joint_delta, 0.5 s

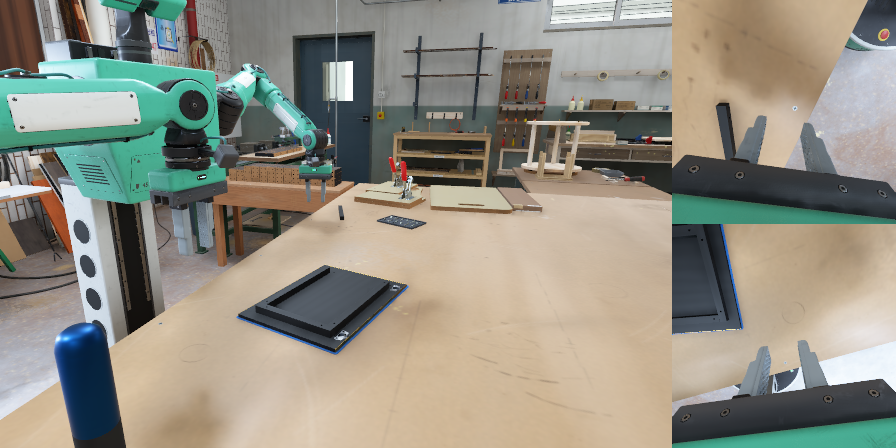R joints 87 59 -85 127 -89 93 -112, 450 -249 188, 0 0 -100, 0 -100 0, 32. L joints 55 121 -89 133 83 -57 123, 221 547 81, 0 0 -100, -95 -33 0, 41. Torso joints 585. Base. Camera 913 -687 391, -43 86 -28, 90 44 0

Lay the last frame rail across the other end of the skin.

R500500500500498500500500 L498528479487513521540500 B500500500
